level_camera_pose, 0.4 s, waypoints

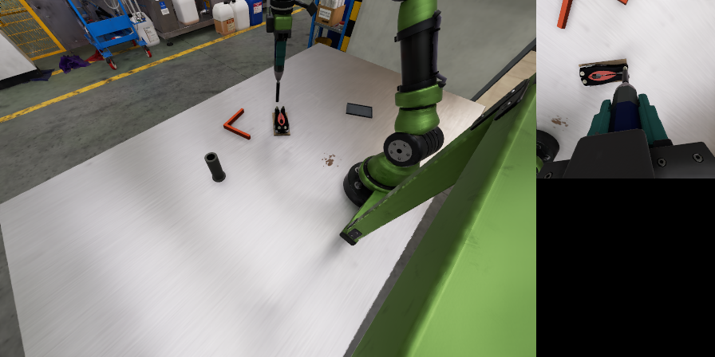R 39 300 686, 0 100 -1, -10 1 99, 34. Camera 532, 0 84 54, 100 0 0
R510575421500600499490501599034

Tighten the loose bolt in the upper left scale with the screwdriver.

R510577422500600499490501599000
